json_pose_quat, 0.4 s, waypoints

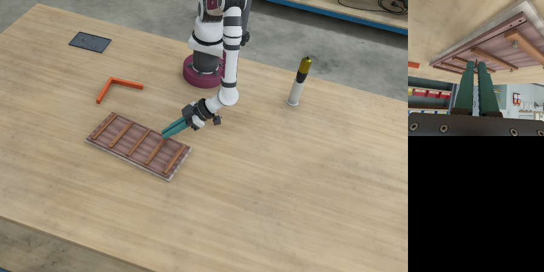R 391 -9 810, 32 -68 -66, 89 46 -5, 6. Camera 1196 291 1781, -65 -14 -75, -31 95 9
{"arm": {"position": [0.391, -0.009, 0.810], "rotation": [0.339, 0.465, 0.784, -0.231], "gripper": 0.006}}

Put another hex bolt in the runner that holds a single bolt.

{"arm": {"position": [0.392, -0.005, 0.804], "gripper": 0.000}}
